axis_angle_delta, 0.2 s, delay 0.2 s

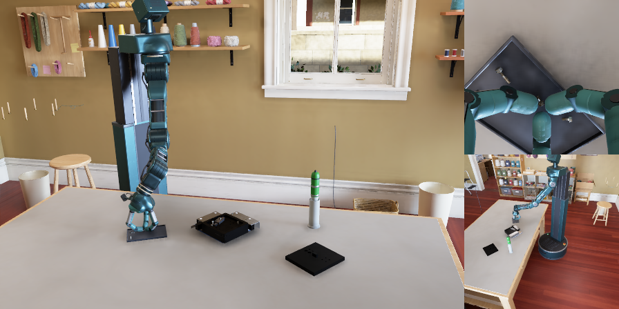R 442 -369 766, -1 0 -100, 26 96 0, 10, tips 0 -14 136, 11 7 136, -12 7 136. Base. Camera 1762 -1185 1548, -68 67 -30, 71 71 -3

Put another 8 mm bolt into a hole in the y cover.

position: 0.0 0.1 0.8; gripper: 2.0; thumb: 0.0 -0.7 0.0; index: 0.6 0.3 0.1; middle: -0.6 0.3 0.0
base: 0.0 0.0 0.0
